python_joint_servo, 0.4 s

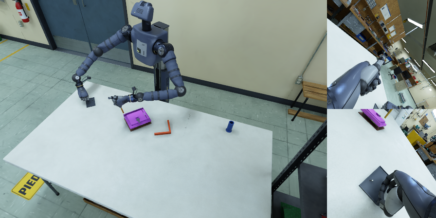R joints 57 33 -77 46 110 -57 -80, 604 -253 771, -1 -6 -100, 24 97 -6, 0, tips 18 37 106, 19 54 108, 6 43 64, -9 40 58, -21 40 52. L joints 18 48 -38 108 38 -2 107, 560 122 1026, 26 -96 5, -96 -26 13, 0, tips 65 -95 80, 22 -32 66, 5 -29 62, -11 -29 62, -28 -38 71. Torso joints 744. Base. Camera 1104 1195 2042, -51 -49 -71, -69 72 0
right.servo_j([1.002, 0.584, -1.336, 0.809, 1.915, -0.990, -1.402])
right.gripper.move(0.000)
right.move_thumb(0.018, 0.037, 0.106)
right.move_index(0.019, 0.054, 0.108)
right.move_middle(0.006, 0.043, 0.064)
right.move_ring(-0.009, 0.040, 0.058)
right.move_little(-0.021, 0.040, 0.052)
left.servo_j([0.307, 0.838, -0.671, 1.877, 0.669, -0.036, 1.870])
left.gripper.move(0.000)
left.move_thumb(0.065, -0.095, 0.080)
left.move_index(0.022, -0.032, 0.066)
left.move_middle(0.005, -0.029, 0.062)
left.move_ring(-0.011, -0.029, 0.062)
left.move_little(-0.028, -0.038, 0.071)
torso.move(0.744)
base.move(0.000, 0.000, 0.000)

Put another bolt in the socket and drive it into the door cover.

right.servo_j([1.003, 0.591, -1.339, 0.825, 1.909, -0.982, -1.387])
right.move_thumb(0.018, 0.041, 0.104)
right.move_index(0.020, 0.049, 0.106)
right.move_middle(0.006, 0.045, 0.063)
right.move_ring(-0.010, 0.043, 0.056)
right.move_little(-0.021, 0.042, 0.051)
left.servo_j([0.312, 0.836, -0.673, 1.877, 0.668, -0.048, 1.870])
left.move_thumb(0.063, -0.096, 0.080)
left.move_index(0.022, -0.035, 0.062)
left.move_middle(0.006, -0.033, 0.058)
left.move_ring(-0.011, -0.030, 0.058)
left.move_little(-0.028, -0.038, 0.069)
